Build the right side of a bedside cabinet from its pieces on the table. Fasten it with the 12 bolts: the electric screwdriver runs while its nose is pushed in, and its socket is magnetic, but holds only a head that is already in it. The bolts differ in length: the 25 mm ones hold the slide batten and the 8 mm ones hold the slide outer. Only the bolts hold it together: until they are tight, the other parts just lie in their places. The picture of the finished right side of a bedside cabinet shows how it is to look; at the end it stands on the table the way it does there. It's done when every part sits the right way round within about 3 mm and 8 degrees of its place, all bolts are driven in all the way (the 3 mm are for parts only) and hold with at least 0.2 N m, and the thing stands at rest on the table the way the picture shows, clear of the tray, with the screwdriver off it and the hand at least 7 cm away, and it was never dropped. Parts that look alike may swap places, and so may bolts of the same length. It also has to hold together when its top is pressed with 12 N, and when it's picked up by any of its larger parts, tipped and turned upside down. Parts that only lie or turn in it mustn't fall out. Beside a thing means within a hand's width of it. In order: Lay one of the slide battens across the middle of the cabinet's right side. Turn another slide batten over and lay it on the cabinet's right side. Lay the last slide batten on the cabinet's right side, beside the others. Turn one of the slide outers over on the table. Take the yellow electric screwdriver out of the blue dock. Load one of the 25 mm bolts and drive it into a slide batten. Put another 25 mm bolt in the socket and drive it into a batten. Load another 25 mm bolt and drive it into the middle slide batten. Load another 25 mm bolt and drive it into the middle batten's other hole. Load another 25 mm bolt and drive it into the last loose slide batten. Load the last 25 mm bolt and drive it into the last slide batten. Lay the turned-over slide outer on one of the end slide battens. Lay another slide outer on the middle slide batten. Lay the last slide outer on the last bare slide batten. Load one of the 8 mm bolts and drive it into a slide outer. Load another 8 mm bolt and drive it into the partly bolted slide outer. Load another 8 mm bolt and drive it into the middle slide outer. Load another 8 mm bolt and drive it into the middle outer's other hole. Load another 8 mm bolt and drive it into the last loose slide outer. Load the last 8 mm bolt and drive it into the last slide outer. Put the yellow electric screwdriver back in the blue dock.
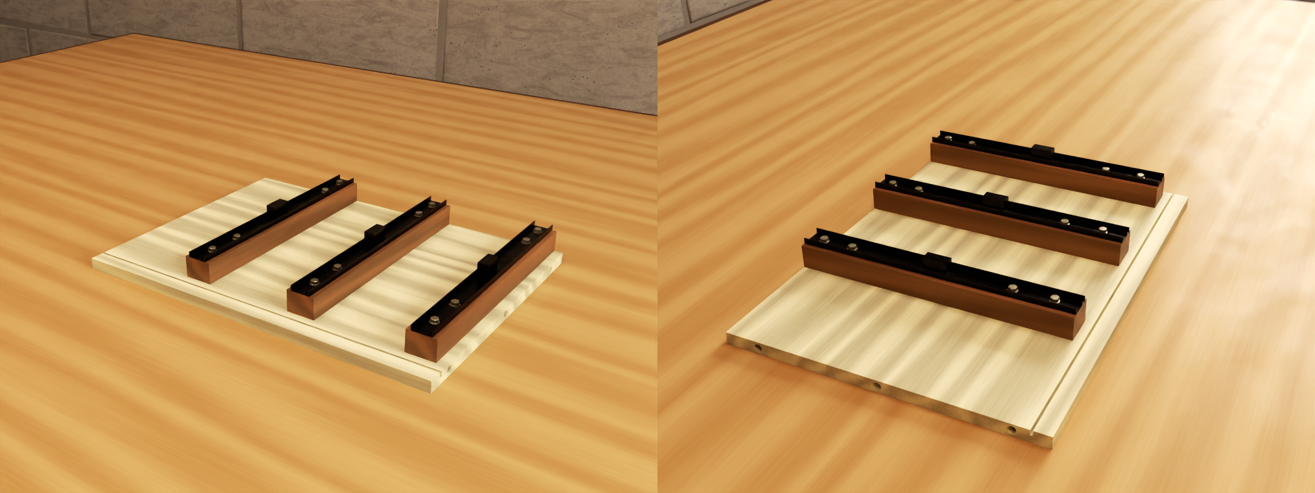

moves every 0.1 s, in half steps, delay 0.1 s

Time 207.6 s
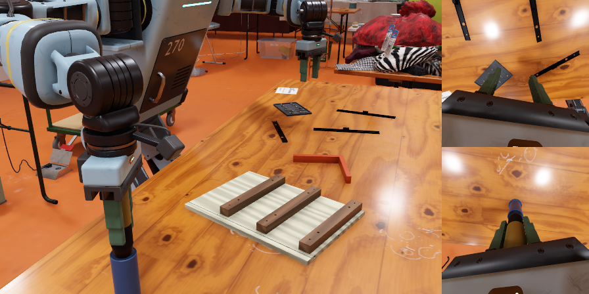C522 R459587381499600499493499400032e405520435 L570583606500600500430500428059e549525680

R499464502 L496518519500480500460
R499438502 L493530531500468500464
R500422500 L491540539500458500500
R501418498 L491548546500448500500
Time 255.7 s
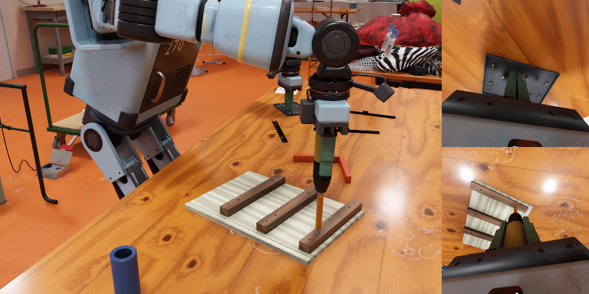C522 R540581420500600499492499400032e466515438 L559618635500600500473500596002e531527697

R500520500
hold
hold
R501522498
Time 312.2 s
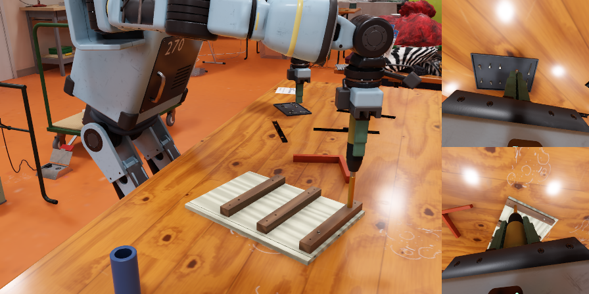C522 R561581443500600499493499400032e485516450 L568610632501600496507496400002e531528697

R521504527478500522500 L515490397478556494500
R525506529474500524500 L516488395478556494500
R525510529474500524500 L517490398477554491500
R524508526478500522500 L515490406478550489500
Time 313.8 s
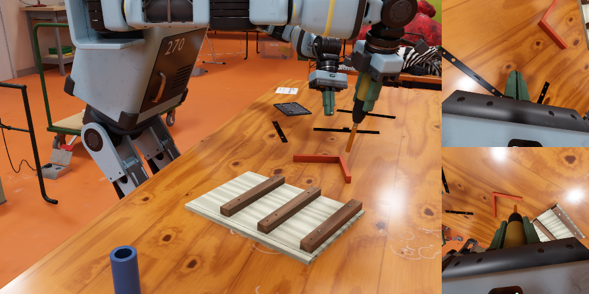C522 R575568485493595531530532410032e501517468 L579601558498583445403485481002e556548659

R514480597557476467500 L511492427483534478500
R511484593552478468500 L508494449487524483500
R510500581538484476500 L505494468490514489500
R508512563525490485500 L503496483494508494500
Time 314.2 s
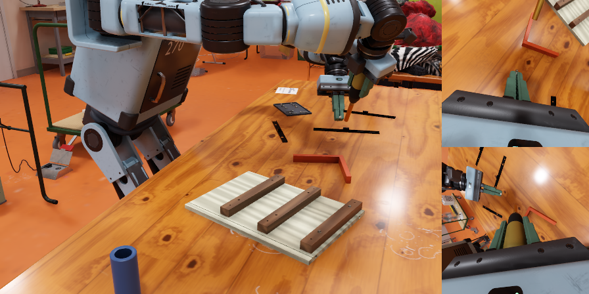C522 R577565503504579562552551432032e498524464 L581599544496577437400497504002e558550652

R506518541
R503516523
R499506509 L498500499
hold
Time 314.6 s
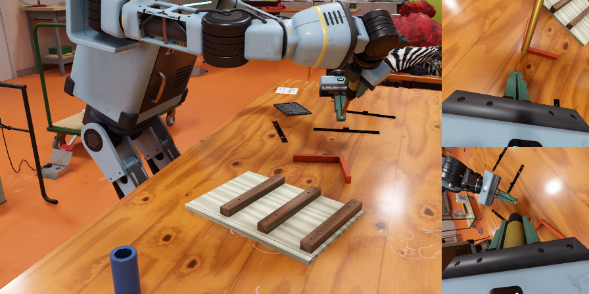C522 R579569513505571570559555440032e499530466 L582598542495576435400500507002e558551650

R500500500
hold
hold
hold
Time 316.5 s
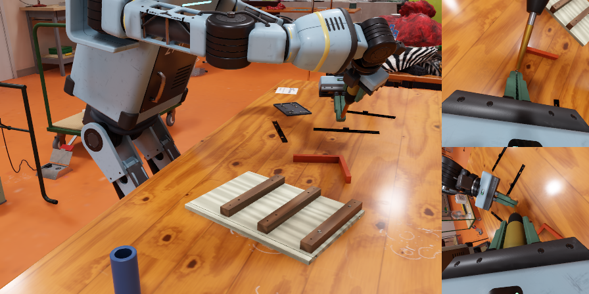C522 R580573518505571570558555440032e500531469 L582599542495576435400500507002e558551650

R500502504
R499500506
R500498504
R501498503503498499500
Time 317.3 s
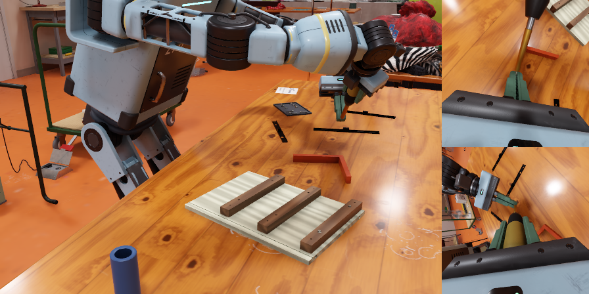C522 R580574518505570571559555441032e501532469 L582599542495576435400500507002e558551650

R496500500
R496498502 L500498500
R497498505
R500496504 L500498500500500500500
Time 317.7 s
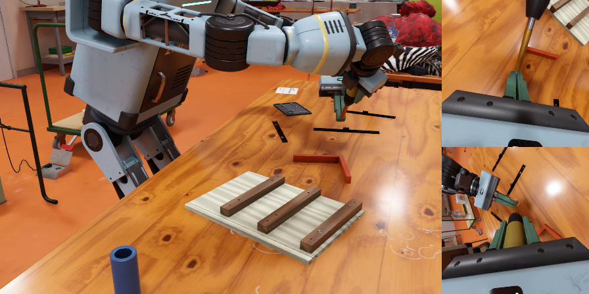C522 R580574518506570571559555441032e500532469 L581598542495576435400500507002e558551650

R502496504501502503500
R502500504502512513500
R501502503503522523500
R499502502503530530500
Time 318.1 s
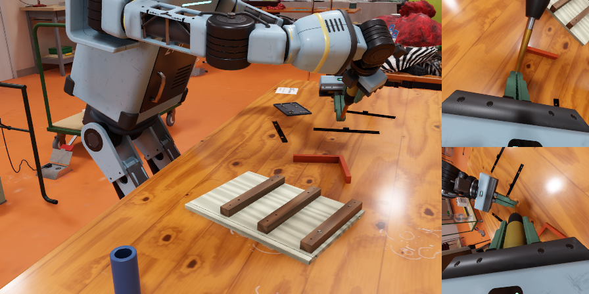C522 R580573519506571570552558437032e501531469 L582598542495576436400500507002e558550650

R499502502503534534500
R499502502502536536500
R500502504502536536500 L501498498
R500502504502536536500
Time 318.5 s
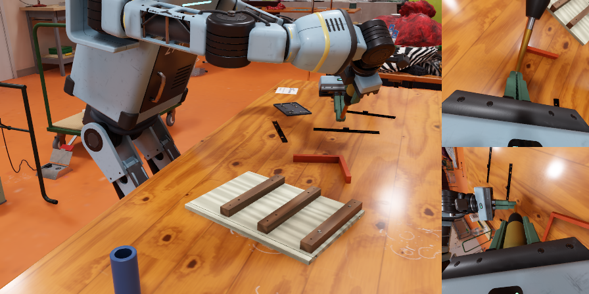C522 R580574519506571570514569429032e501530469 L582599542495576436400500507002e558550650

R500502504503536537500
R501502503503536537500
R500502504504536535500
R499502502504536535500
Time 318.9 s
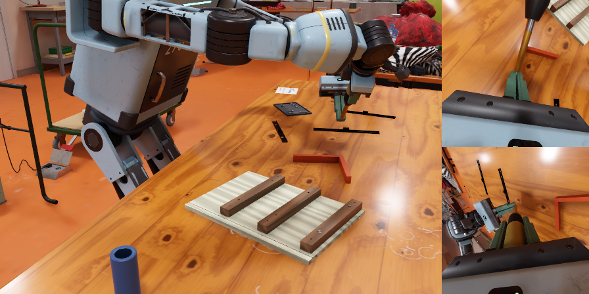C522 R580574519506571570480570431032e501529469 L582599542495576436400500507002e558550650

R499500502502536536500
R499500502502534536500
R501500503503532534500
R499500502502526527500
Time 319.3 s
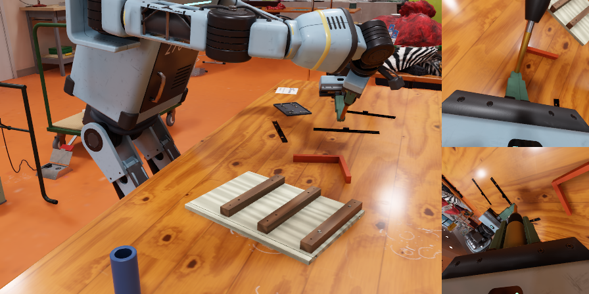C522 R580574519506571570446561442032e501528469 L582598542495576435400500507000e558550650

R499500502501518517500
R499500502502508508500
R499500502501502503500
hold
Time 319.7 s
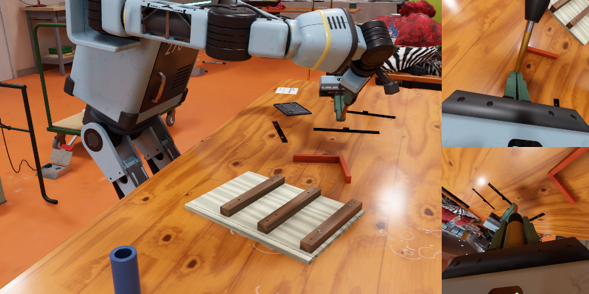C522 R580574519506571570433555450032e501528469 L582599542495576435400500507001e558550650

R499500502500500500500
hold
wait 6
L498498499500500500515
L499500497500500500512
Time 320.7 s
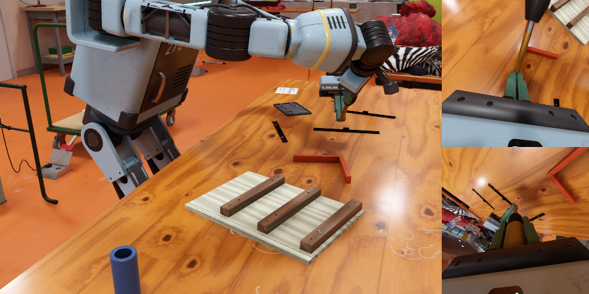C522 R580574519506571570433554450032e501528469 L582599542495576436400500507001e558550650

hold
hold
hold
hold
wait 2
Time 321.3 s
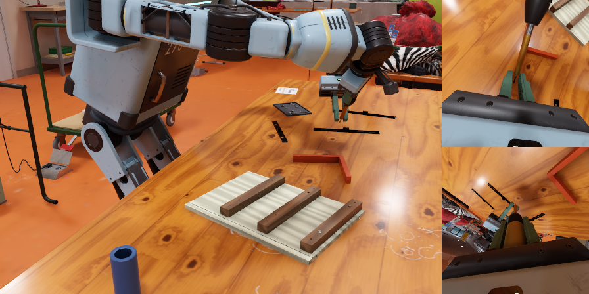C522 R580575519506572570433554450032e501528469 L582599542495576435400500507013e558551650

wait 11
R500494496 L500496507
R498484485 L500488519
R492478472498498499500 L499484532501496503495
R482478461494496499500 L495488546505488508500
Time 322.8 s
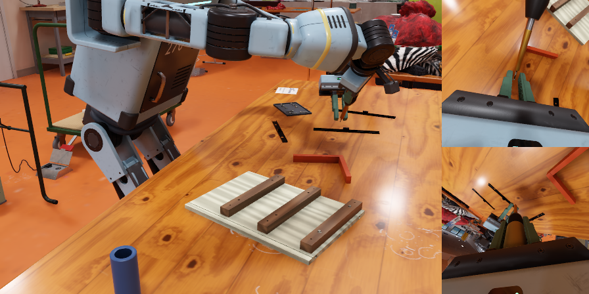C522 R580573517506572570433554449032e500526467 L582597545495576435400500507012e557549653

R469484451489492496500e474472461 L486498562511478513500
R452490433482486491500 L479506574517466522500
R440494422477482491500 L474512582521456527500
R434494411476482490500 L471516587525452529500
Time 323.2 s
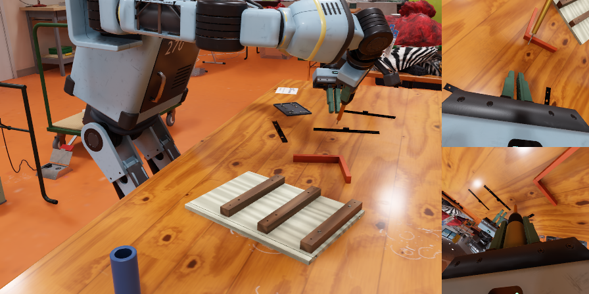C522 R573570507504577563438552441032e495522460 L579597556497581441401490491007e555547662

R432494408476480490500 L471516590525450529500
R432494408475480492500 L470516589523450528500
R432496408474480493500 L471514583521452524500
R437494408475480492500 L477510568517460518500
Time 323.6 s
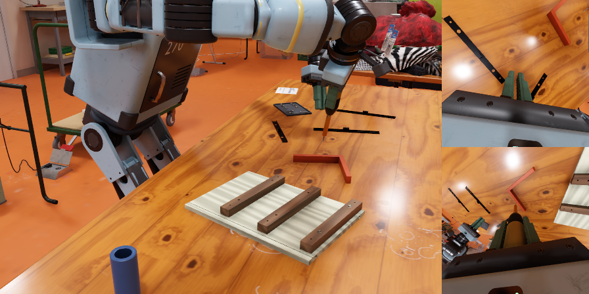C522 R559569487502588548452543424032e482516447 L573600576499589455416475452007e550543674

R438496409474480493500 L484508553515470514500
R437498411475478494500e441478469 L487506537511478509500
R437496411474478496500 L489506533510478506500
R435494410474478496500 L484506542511474509500
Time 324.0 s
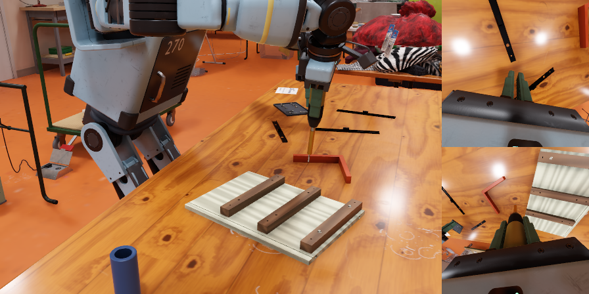C522 R545569468501595530467529410032e468512439 L569602588499594465433474431007e546540680

R433492410476478497500 L482506557514466511500
R433492410475478499500 L477508573519454511500
R437498415475480499500 L472512586522446511500
R449506430480482498500 L468514591523444509500
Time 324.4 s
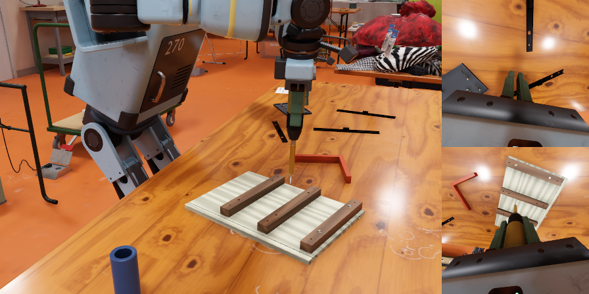C522 R528568445500600509485509401032e450510433 L564604602501597477461479410007e540535688

R466514449487488499500e463500492 L468516591523444509500
R483522474493494500500 L471516590524442507500e469468532
R495518492e496504500 L476520579520450505500
R503506499 L485530556514466504500
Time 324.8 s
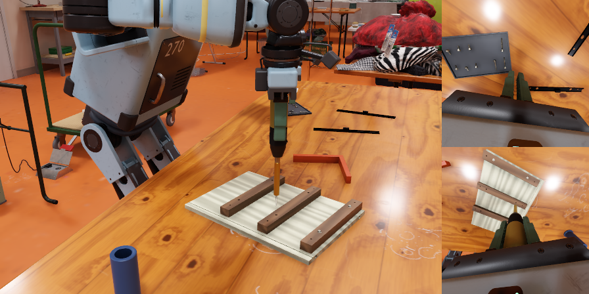C522 R522571436501600500493500400032e445510432 L558607622501600494503494400007e532529695

L487544534510480503500
L494532513504490500500
L498520503
L500510500
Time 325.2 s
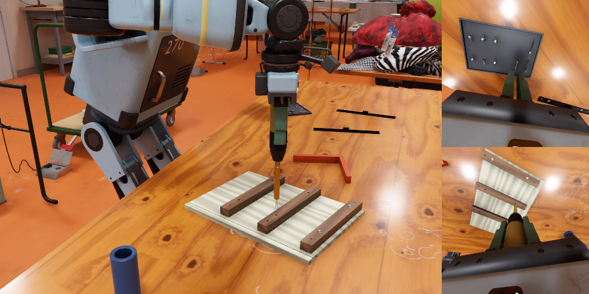C522 R522572436501600500493500400032e445511432 L556614628500600500516500401007e532530696

hold
hold
hold
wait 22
L503500502
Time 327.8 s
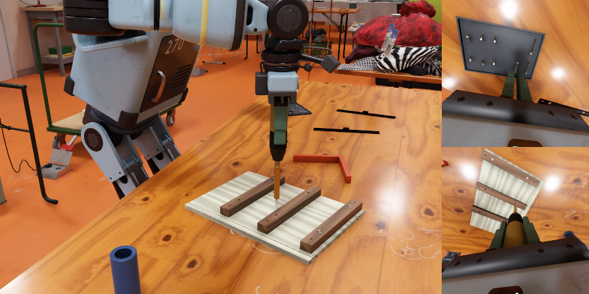C522 R522572436501600500493500400032e445511432 L556615628500600500516500401007e532530695

L508502502
L511504504500502500500
L510504503
L508504502
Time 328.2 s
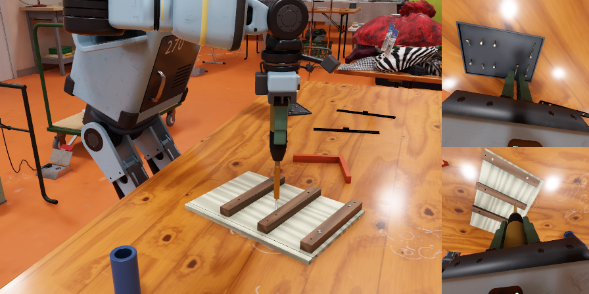C522 R522572436501600500493500400032e445511432 L558616629500600500515500401007e532531695

L509506501
L504508500
L502508501
L499508502
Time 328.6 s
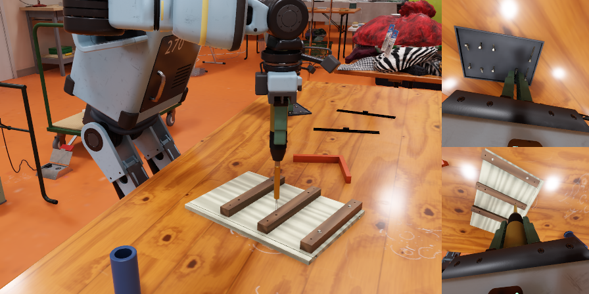C522 R522572436501600500493500400032e445511432 L559617629500600500515500401007e533531695

L499506502
L499504502
L500504500
L500504500
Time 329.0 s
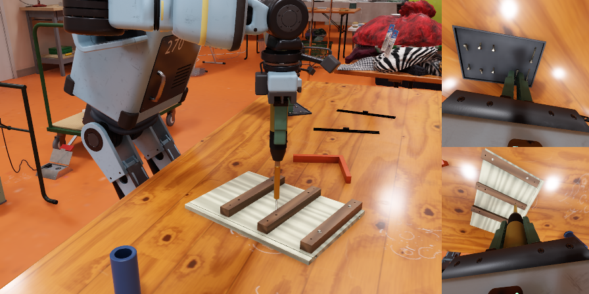C522 R522572436501600500493500400032e445511432 L559618629500600500515500401007e533532695

L500504500
L500500500
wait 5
L499500502500500500493
hold
hold
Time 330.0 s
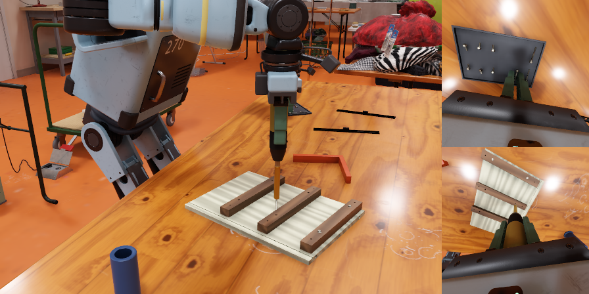C522 R522572436501600500493500400032e445511432 L559618629500600500515500401002e533532695

L500500500
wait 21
R500500500
R500504500
R500508500
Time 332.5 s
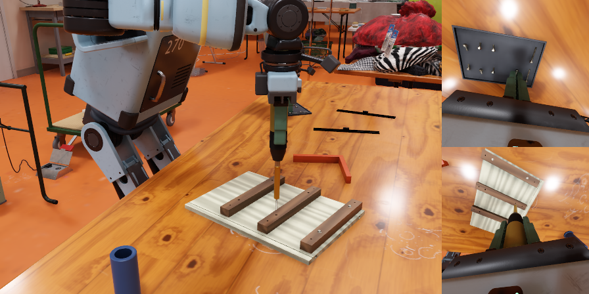C522 R522573436501600500493500400032e445511432 L559618629500600500515500401002e533532695

R500508500
R500508500
R500508500
R500510500
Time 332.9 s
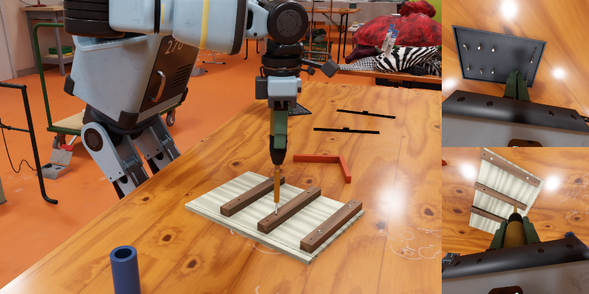C522 R522574436501600500493500400032e445512432 L559618629500600500515500401002e533532695

R500510500
R499510502
R501508503
R499508502
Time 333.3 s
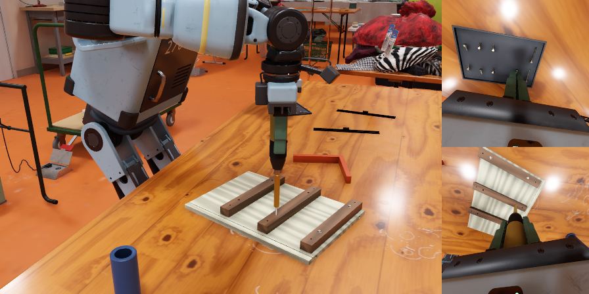C522 R522577436501600500493500400032e445513432 L559618629500600500515500401002e533532695

R500508500
R500508500
hold
hold
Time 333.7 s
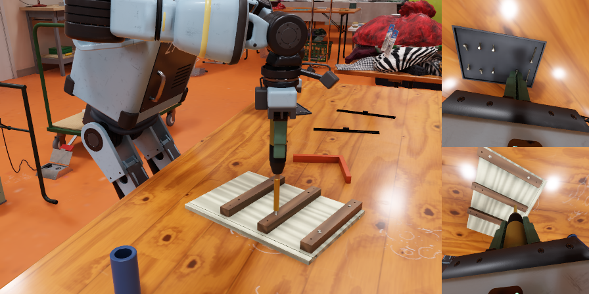C522 R522579436501600500493500400032e446514432 L559618629500600500515500401002e533532695

hold
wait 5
R498496499
hold
R500498500
